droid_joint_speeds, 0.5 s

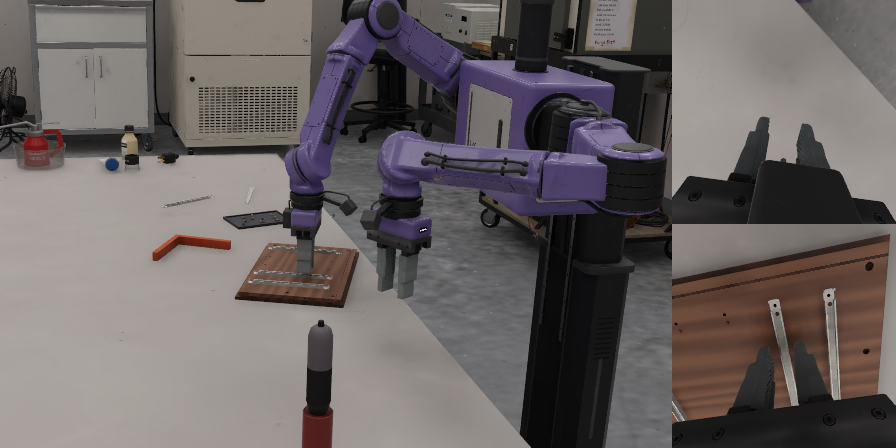R joints 129 -8 21 100 -14 -35 70, 467 -78 41, 0 0 -100, 36 93 0, 24. L joints 92 81 86 124 55 106 40, 411 319 142, 0 0 -100, -50 87 0, 32. Torso joints 711. Base. Camera 872 1626 667, -25 -92 -29, -97 25 4

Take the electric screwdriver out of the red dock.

[0.22, 0.09, 0.07, 0.08, 0.09, -0.19, 0.02, 0.74, 0.00, 0.00, 0.00, 0.00, 0.00, 0.00, 0.00, 0.66, 0.000, 0.000, 0.000, 0.000]
